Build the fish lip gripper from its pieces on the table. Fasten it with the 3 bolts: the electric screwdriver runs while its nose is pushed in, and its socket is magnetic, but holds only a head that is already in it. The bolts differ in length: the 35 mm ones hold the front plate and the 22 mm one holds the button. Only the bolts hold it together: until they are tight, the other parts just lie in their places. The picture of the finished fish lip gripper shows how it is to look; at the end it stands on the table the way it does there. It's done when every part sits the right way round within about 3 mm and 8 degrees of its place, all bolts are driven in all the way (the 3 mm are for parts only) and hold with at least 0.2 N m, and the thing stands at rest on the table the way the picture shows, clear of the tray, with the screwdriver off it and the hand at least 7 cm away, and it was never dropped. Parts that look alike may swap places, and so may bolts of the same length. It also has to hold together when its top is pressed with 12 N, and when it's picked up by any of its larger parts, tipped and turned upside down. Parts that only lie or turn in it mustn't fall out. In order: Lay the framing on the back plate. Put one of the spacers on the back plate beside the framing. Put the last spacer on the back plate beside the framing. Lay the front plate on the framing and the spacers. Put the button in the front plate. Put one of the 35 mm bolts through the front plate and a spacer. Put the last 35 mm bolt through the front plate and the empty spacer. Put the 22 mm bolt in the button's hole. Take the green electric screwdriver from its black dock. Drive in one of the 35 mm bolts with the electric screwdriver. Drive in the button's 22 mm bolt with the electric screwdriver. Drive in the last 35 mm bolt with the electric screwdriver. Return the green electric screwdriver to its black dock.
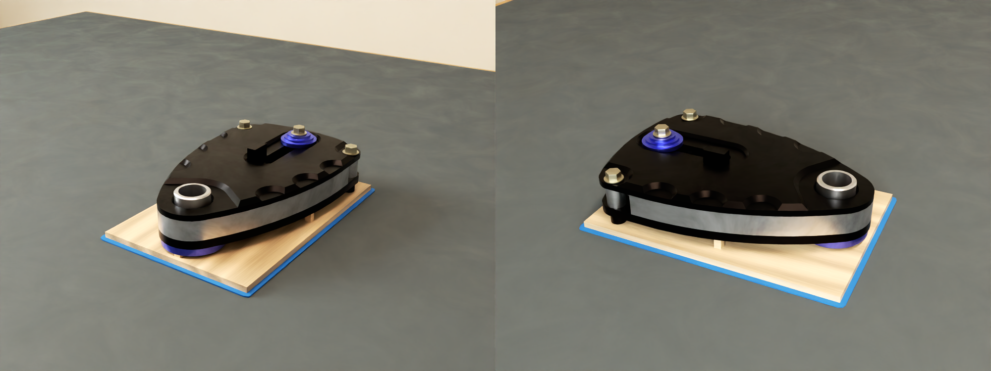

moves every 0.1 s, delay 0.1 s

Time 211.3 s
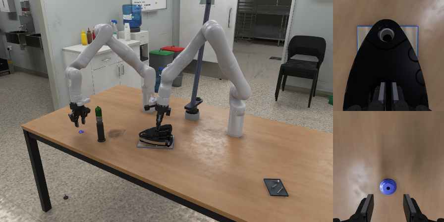C525 R370694633497600499442497418043e406563677 L488686603483599498515505599007e556551596

L500500500
L502500500
L503500500
L503499501500499500500
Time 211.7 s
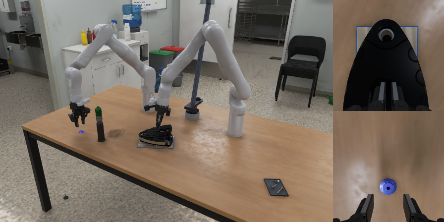C525 R370694633497600499442497418043e406563677 L488687604483598498515505599007e556551596

L503500500500499501500
L503503499500501504500
L503506498501502506500
L504506500501500506500
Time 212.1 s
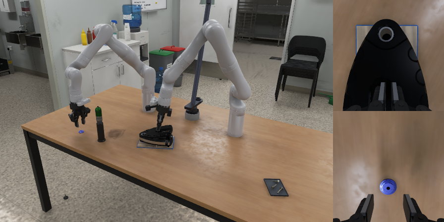C525 R370694633497600499442497418043e406563677 L489688604480598498514505599008e557550596

L503505501500498505500
L502503499500501503500
L501502498501502501500
L500502500500499500500
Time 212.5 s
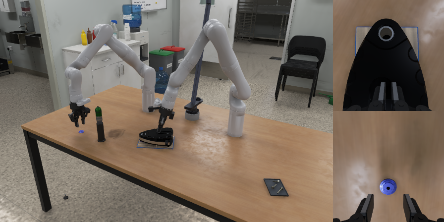C525 R370694633497600499442497418043e406563677 L490690603472596499515506599008e558550596

hold
L499500499499500499500
L498499498500502500500
L499500499
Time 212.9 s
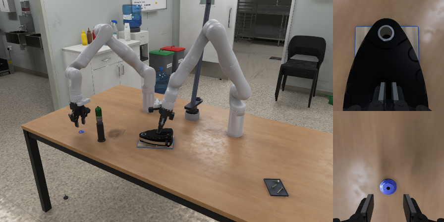C525 R370694633497600499442497418043e406563677 L490691603472596499514506599008e558550595

L498500501500499500500
hold
hold
hold
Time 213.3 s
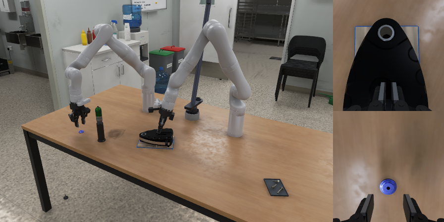C525 R370694633497600499442497418043e406563677 L490691603472596499514505599008e558550595

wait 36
L499501501500499500500
L500504502500497500500
L500505502
L500503499500501500500
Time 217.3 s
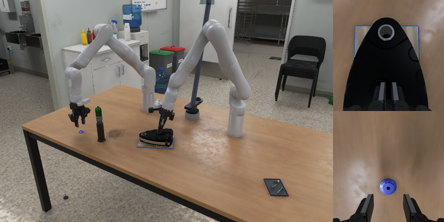C525 R370694633497600499442497418043e406563677 L490692604472596498512505599008e557551596

L500500497500503500500
L500499497500503499500
hold
L500500501500499500500
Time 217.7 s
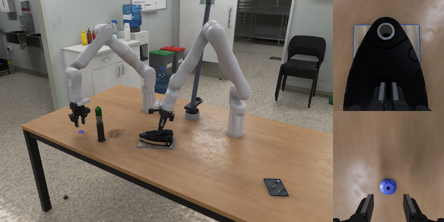C525 R370694633497600499442497418043e406563677 L490693603472596500515505599008e557551594

L500501503499497500500
L500500503499497500500
L500500502
L500500499501501499500
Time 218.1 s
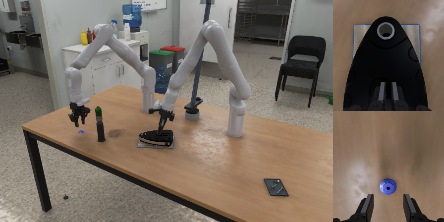C525 R370694633497600499442497418043e406563677 L491693604472596498513506599008e556551597

L500500498501503499500
L500500497500503500500
hold
L500500500500500500500
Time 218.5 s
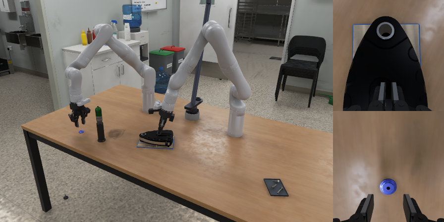C525 R370694633497600499442497418043e406563677 L491693603472596499515505599008e556552595

L500500501500498500500
L500501502500497500500
hold
L500500500500500499500
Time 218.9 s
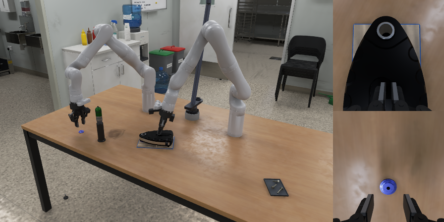C525 R370694633497600499442497418043e406563677 L491694604472596499513505599008e556551596

L500501499500502499500
L499501497500504500500
L499500497500502500500
L499500499500499500500
